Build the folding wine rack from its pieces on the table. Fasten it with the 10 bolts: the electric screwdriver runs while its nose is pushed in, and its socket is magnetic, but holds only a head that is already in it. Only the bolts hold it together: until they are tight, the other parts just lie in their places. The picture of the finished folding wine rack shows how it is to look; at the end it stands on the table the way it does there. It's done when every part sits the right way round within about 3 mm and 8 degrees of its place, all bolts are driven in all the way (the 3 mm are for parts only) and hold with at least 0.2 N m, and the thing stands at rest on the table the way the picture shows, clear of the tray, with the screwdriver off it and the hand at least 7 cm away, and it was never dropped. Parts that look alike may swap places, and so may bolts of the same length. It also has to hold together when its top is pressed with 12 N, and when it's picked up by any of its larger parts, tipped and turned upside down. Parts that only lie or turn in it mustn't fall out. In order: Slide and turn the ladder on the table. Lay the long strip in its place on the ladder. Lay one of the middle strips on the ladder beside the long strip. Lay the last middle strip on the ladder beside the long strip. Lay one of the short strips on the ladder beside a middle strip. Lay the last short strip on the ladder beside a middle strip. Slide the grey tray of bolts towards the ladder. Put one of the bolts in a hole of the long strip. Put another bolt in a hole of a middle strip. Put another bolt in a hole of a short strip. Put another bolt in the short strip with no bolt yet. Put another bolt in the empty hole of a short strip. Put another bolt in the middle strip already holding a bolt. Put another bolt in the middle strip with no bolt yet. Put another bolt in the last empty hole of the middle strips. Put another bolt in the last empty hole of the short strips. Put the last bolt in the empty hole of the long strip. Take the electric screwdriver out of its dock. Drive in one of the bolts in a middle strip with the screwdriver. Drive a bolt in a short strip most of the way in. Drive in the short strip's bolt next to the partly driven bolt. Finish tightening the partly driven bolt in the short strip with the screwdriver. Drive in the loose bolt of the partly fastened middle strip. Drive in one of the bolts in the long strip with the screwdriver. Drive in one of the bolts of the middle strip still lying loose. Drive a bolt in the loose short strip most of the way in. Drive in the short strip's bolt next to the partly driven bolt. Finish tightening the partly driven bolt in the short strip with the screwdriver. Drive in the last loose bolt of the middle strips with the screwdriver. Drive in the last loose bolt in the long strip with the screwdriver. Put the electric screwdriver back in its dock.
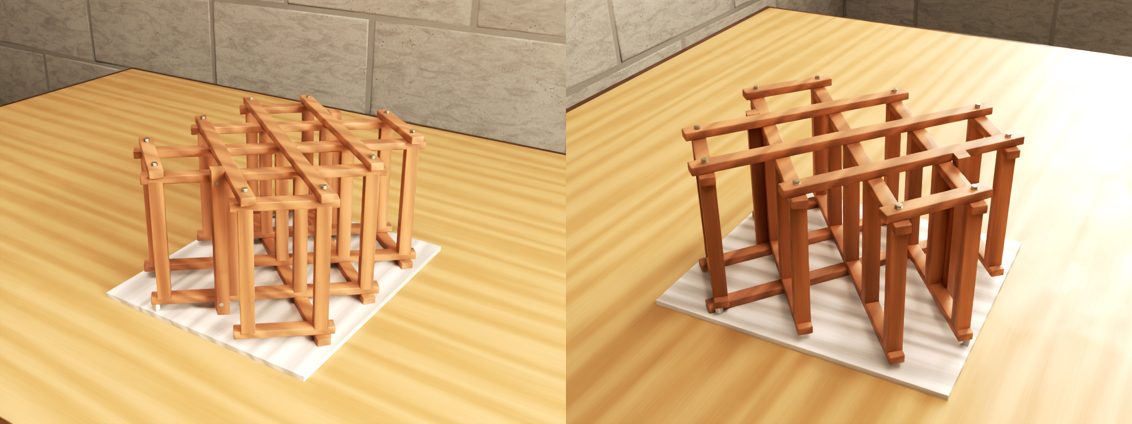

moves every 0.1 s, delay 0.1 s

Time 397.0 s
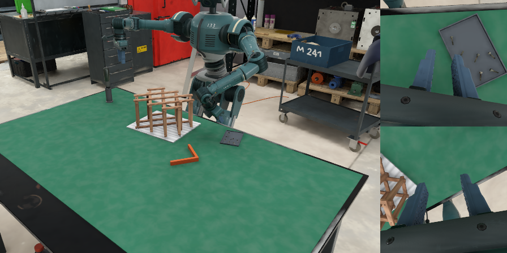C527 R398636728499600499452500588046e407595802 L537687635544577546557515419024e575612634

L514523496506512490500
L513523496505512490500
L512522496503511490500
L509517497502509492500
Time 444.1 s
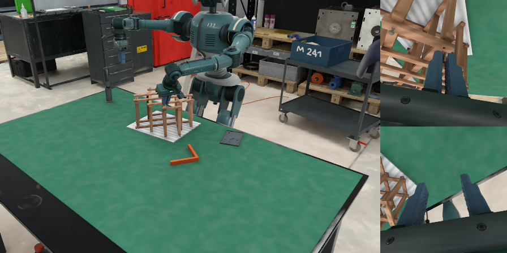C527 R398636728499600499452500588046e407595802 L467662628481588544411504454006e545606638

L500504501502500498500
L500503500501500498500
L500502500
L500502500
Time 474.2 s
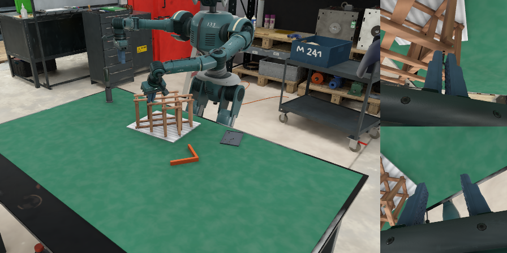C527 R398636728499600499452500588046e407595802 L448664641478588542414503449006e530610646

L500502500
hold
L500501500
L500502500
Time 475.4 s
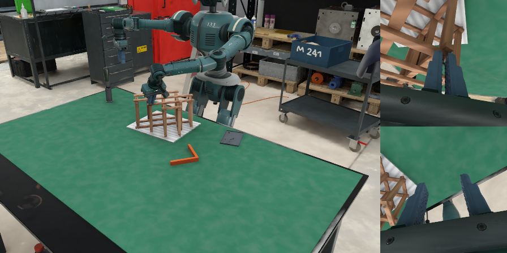C527 R398636728499600499452500588046e407595802 L448666641478588542414504449006e529611646

L500501500
hold
hold
hold
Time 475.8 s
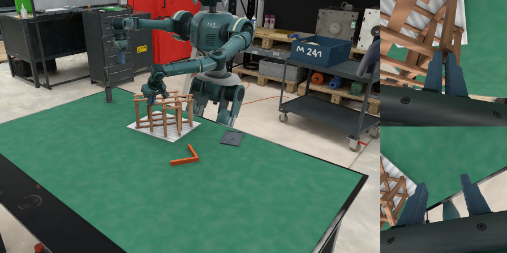C527 R398636728499600499452500588046e407595802 L448667641478588542414504449006e529612647

hold
hold
hold
hold
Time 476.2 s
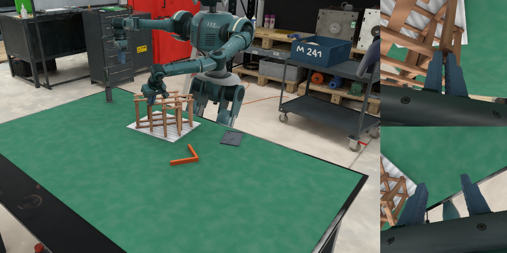C527 R398636728499600499452500588046e407595802 L448667641478588542414504449006e529612647

L500500500500500500507
hold
L500500500500500500514
L500500500500500500504
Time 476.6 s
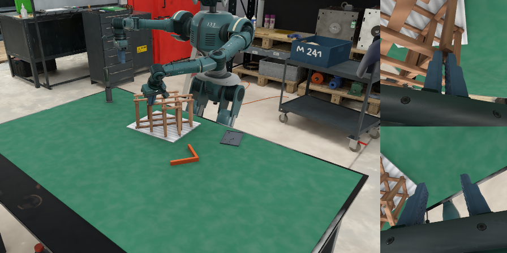C527 R398636728499600499452500588046e407595802 L448667641478588542414504449006e529612647

hold
L500499500500500500493
L500496500500500500509
L500493500
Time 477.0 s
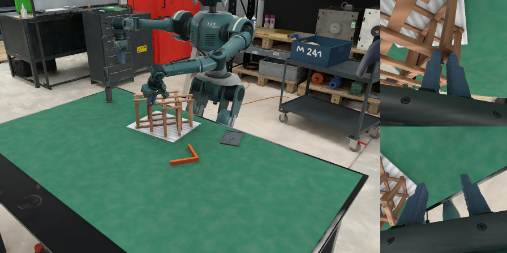C527 R398636728499600499452500588046e407595802 L448666641478588542414504449015e529611646

L500492500500500500504
L500493499
L500494499
hold
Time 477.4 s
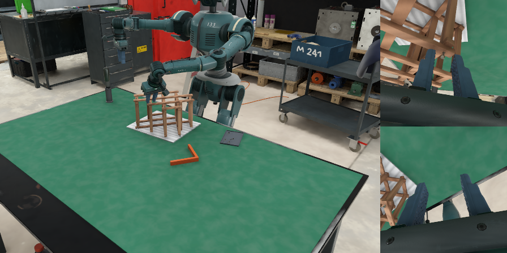C527 R398636728499600499452500588046e407595802 L448663641478588542414504449024e530610646

hold
hold
hold
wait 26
L500494500
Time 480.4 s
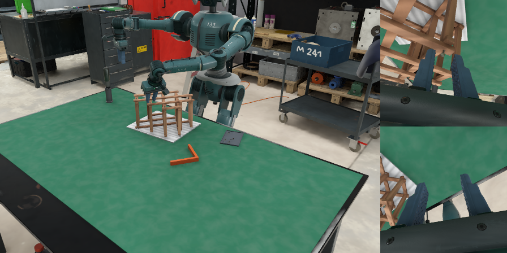C527 R398636728499600499452500588046e407595802 L448663641478588542414504449024e530610646

L500484500
L500476500
L500475500
L500481500
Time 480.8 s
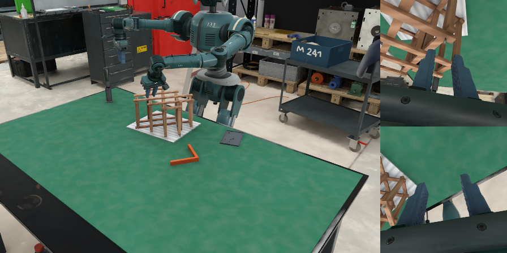C527 R399636728499600499452500588046e407595802 L448654641478588542414503449024e530606645

L500491500
hold
hold
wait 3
R500503500e500505500 L500503500
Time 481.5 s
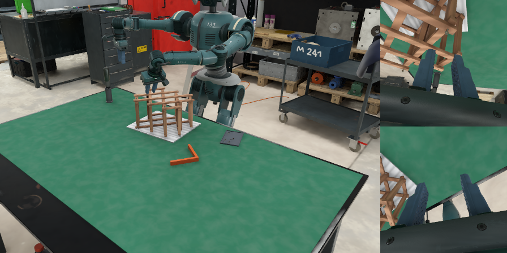C527 R398636728499600499452500588046e407595802 L448651641478588542414504449024e530605645

R500509500e500511500 L500509500
R500513500e500515500 L499514500
R500513500 L499513500
R500507500 L500507500
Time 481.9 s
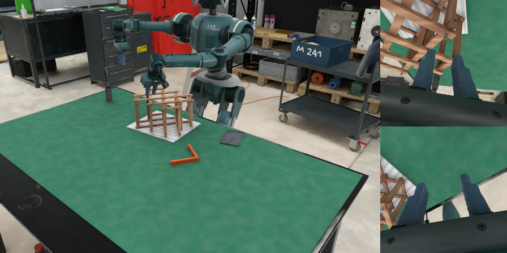C527 R399640728499600499452500588046e407599802 L448655641478588542414504449024e530609645

hold
hold
hold
hold
hold
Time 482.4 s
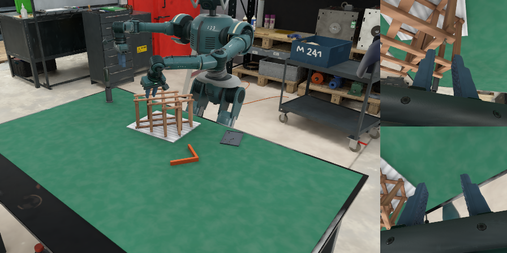C527 R399642728499600499452500588046e408599802 L448657641478588542414504449024e530610645

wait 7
L502500500500501500500
L509501499498502499500
L518502497495503498500
L532503494491505497500
L543504492489508496500
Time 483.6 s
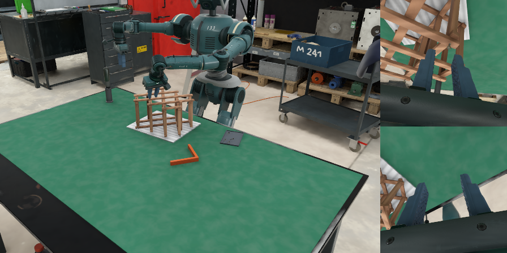C527 R398642728499600499452500588046e408600802 L452657640481590540413503451024e534610643

L549505491487509496500
L551505491486509496500e543494485
L552505491486509496500
L552504490486510497500
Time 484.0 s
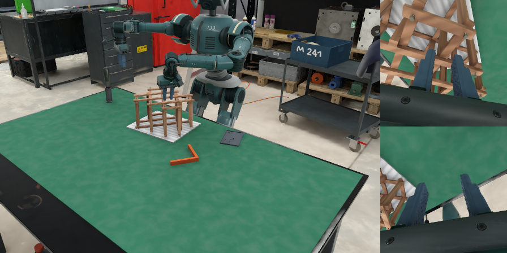C527 R399642728499600499452500588046e408600802 L473659637490597523408500462024e552609635

L551503490486510497500
L551503490485510498500
L550503489485510499500
L550503489485511499500e549492505
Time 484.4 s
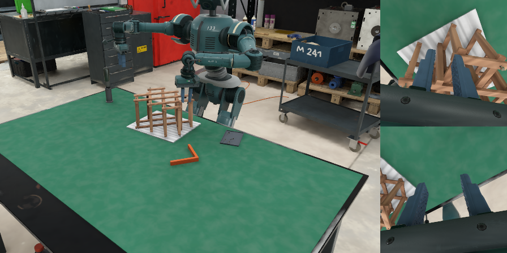C527 R398642728499600499452500588046e408600802 L498661632495600498402495479024e579607633

L550503490485511499500
L549502491486510500500
L549503491486510501500
L548502491485511502500
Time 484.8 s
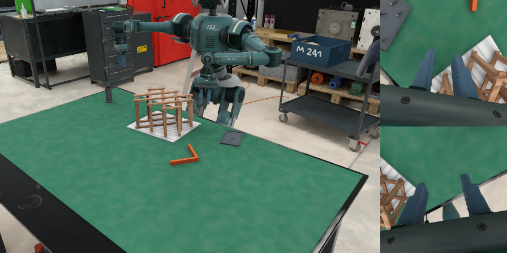C527 R398642728499600499452500588046e408599802 L520662627494597476400492496024e602604640

L547503491485511502500
L543507490486511503500
L532516491486511503500
L521526494486510503500
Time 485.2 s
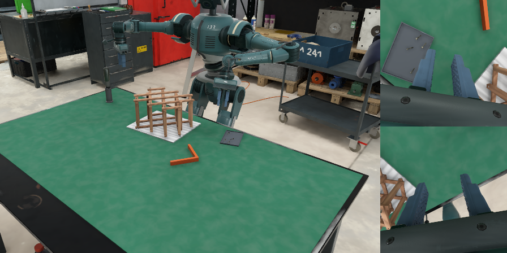C527 R399642728499600499452500588046e408599802 L538663624485590459401490513024e621601651

L509536496486510504500
L501543498486511505500
L497546498486512506500
L497546498487511506500
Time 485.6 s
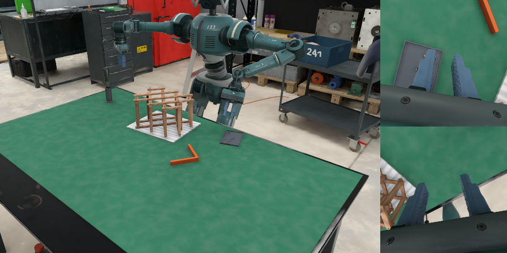C527 R398642728499600499452500588046e408599802 L544678622473578444406489531024e626601656

L496545499487511506500
L496540499489510506500
L497530500492508505500
L498518500494505503500
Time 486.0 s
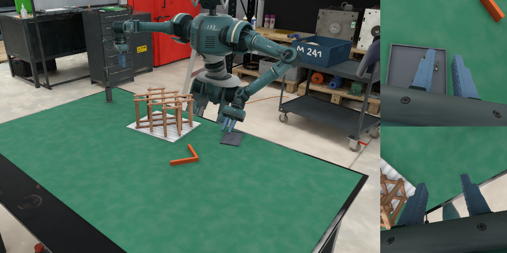C527 R399642728499600499452500588046e408599802 L542700621455563436414489550024e619612651

L499508500
L500502499499501500500
hold
hold
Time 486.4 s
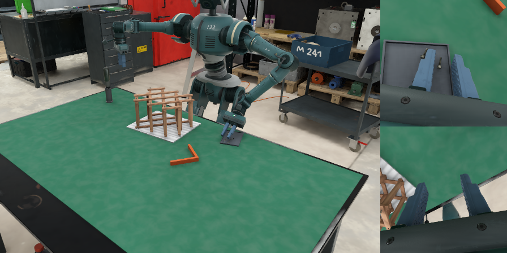C527 R399642728499600499452500588046e408599802 L542703621452559436416489553024e618614651

hold
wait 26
L500500500500500500497
L500501500
L501503501500500500494
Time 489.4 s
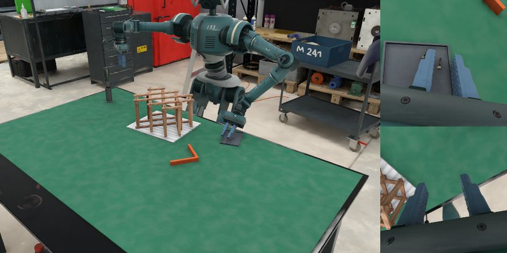C527 R399642728499600499452500588046e408599802 L542703621452559436416489553021e618614651

L501504501
L502504501
L501504500
L501504500
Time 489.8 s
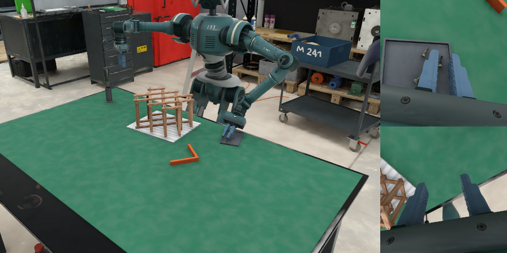C527 R399642728499600499452500588046e408599802 L542705622452559436416489553015e617615651

L501504500
L500503500500500500503
L500502500
L500502500500500500495
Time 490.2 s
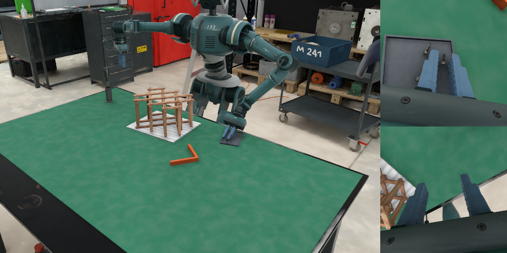C527 R399642728499600499452500588046e408599802 L542706622452559436416489553018e617616651

L500502500
L500503500
L500500500
hold
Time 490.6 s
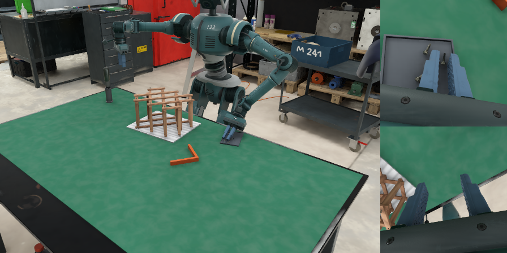C527 R398642728499600499452500588046e408599802 L542706622451559435416489553013e617616651

hold
hold
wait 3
L500501500
L500501500500500500487
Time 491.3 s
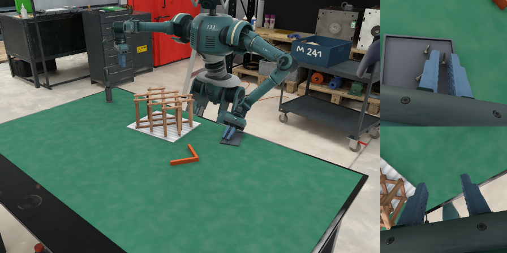C527 R399642728499600499452500588046e408599802 L542706622451559436416489553013e617616651

hold
hold
hold
hold
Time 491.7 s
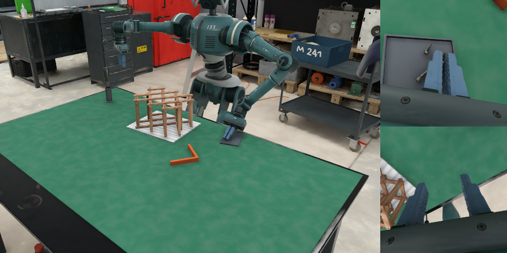C527 R399642728499600499452500588046e408599802 L542706622451559435416489553006e617616651

L500501500
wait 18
L500498500
L499493501501499500500
L495484502502497499500
L489474504505496497500
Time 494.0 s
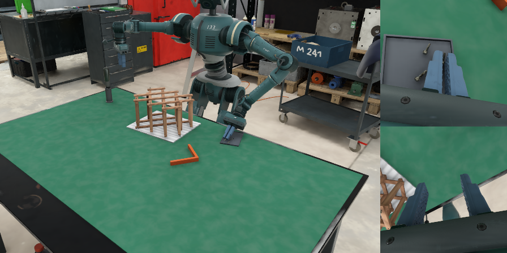C527 R399642728499600499452500588046e408599802 L542704622452560436415489552006e618614651

L482469507508493496500
L476466509510491495500
L472466512512490495500
L471466514513489495500
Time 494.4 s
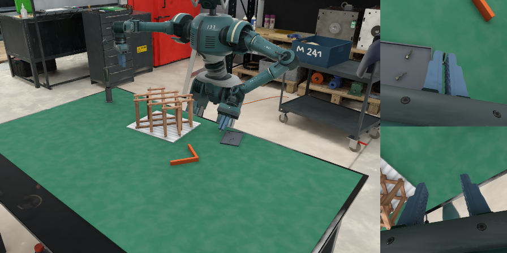C527 R399642728499600499452500588046e408599802 L533690625464571439409488541006e615611649

L470466515514489495500
L471466515514490495500
L471465515514490495500e462495480
L472465515514490495500
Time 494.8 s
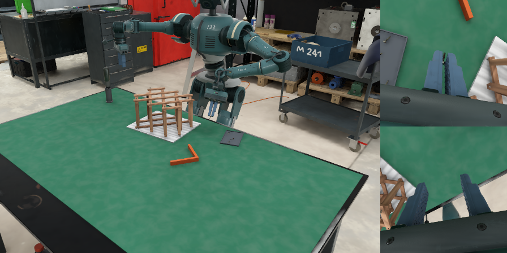C527 R399642728499600499452500588046e408599802 L522677631476583449404488525006e606612643

L471465515514489496500
L469466515514489497500
L466472516514490498500
L463480518515490498500
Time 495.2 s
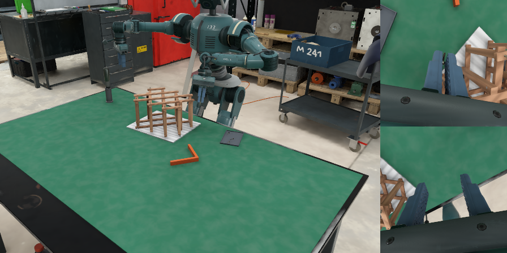C527 R399642728499600499452500588046e408599802 L509661637488593465401490508006e587609635

L460488519515490499500
L456495520514491499500
L453499520514491500500
L453501521514490501500
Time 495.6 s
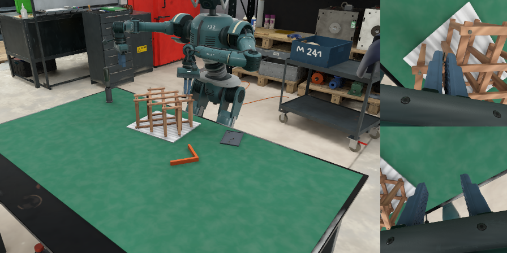C527 R399642728499600499452500588046e408599802 L491655646494599485401493491005e566609633

L453502521514490501500
L453502521513491501500e459504512
L452503520513491502500
L452504519514491503500
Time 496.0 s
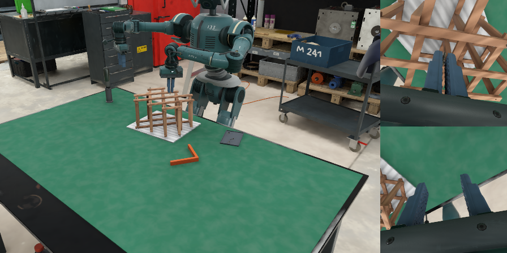C527 R399642728499600499452500588046e408599802 L467656656494599508404497473005e541612639

L451504520514491504500
L451504520513491504500
L451505520513491504500
L451505520513491505500
